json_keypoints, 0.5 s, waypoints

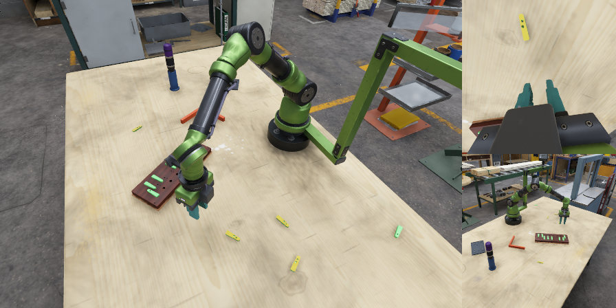R 445 211 831, 0 0 -100, 82 57 0, 28. Camera 520 583 1430, -29 -63 -72, -91 41 1
{"arm": {"points": [444.7, 211.6, 950.5, 425.3, 197.5, 830.5, 465.1, 225.1, 830.6]}}

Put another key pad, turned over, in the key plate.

{"arm": {"points": [393.9, 270.5, 921.8, 374.0, 256.5, 801.7, 414.2, 284.4, 801.8]}}
